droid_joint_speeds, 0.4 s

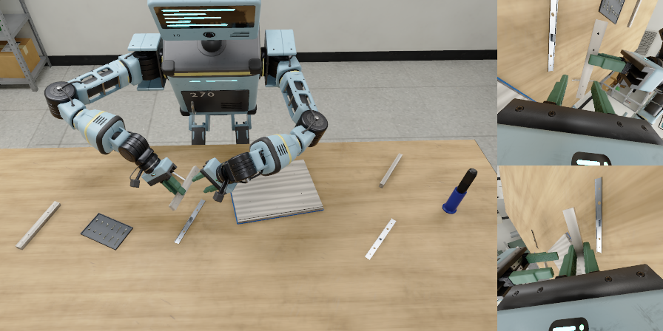R joints 126 51 -104 111 -85 38 76, 539 -115 885, 27 61 -74, -21 -71 -67, 14. L joints 110 17 -75 74 116 -77 27, 534 -40 917, -31 -64 -70, -30 -64 71, 45. Torso joints 351. Base. Camera 1350 79 1871, -68 3 -73, 4 100 0

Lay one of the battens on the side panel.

[0.00, -0.14, -0.04, -0.04, -0.13, -0.14, 0.41, 1.00, -0.01, 0.00, 0.00, -0.01, 0.00, 0.01, -0.01, 0.59, 0.005, 0.000, 0.000, 0.000]
